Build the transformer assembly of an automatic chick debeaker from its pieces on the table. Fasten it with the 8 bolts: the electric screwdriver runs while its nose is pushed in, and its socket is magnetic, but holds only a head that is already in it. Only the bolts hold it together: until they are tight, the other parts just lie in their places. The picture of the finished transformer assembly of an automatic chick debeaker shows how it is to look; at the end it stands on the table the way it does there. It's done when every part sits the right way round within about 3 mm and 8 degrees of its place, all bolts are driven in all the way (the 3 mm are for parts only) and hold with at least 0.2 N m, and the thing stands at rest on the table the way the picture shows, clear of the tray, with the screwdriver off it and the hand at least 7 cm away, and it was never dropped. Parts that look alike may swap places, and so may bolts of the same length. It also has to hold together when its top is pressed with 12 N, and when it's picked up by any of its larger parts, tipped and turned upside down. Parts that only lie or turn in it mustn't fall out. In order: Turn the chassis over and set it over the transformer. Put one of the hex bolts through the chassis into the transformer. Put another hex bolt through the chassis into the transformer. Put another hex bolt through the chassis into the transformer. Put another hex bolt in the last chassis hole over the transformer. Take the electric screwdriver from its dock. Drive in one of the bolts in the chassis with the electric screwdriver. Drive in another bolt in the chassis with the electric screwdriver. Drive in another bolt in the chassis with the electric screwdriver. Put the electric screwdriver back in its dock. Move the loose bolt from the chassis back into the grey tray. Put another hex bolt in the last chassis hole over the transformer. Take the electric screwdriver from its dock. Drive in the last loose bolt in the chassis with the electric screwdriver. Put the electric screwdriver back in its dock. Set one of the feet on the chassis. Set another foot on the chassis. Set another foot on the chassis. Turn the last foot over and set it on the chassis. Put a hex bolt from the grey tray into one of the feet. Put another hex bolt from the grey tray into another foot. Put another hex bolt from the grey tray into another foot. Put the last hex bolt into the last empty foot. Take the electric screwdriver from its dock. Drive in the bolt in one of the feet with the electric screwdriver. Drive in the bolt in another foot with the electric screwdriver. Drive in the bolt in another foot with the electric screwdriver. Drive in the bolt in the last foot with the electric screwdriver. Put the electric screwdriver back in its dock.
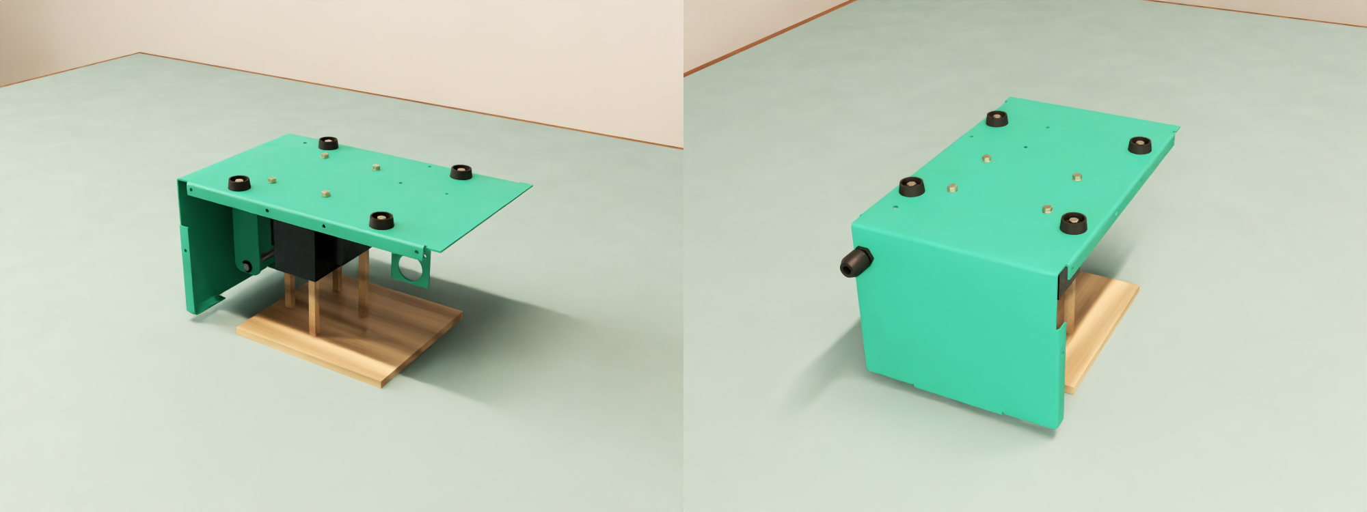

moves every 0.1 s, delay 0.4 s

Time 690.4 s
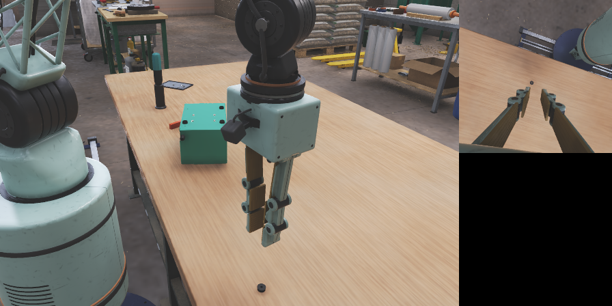C527 R516602374500600502443498582032e459416399

R499521496
R499515498
R500508500
R500503500499500500497
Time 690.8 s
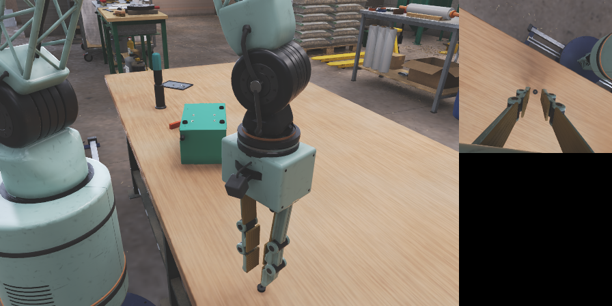C527 R515620368500600501430499571032e475426387

hold
hold
hold
hold
